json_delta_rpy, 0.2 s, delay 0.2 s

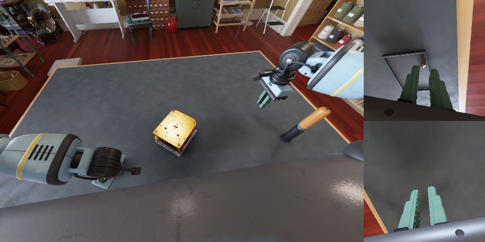R 491 -415 173, 0 0 -100, 100 -3 0, 14. L 330 239 43, 15 30 -94, -90 44 0, 17. Camera 160 -11 592, 57 -9 -82, -15 -99 0

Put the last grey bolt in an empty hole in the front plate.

{"left": {"position": {"x": 0.9, "y": 2.5, "z": -6.1}}}
